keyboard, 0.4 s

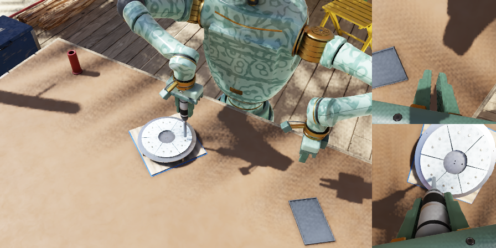R -5 790 762, 1 100 -1, -87 1 50, 33. L 377 854 619, 0 100 0, 37 0 93, 10. Base. Camera 976, 0 75 66, 100 0 0

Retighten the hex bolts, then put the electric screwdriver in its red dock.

R> a2 f1 w32 x10
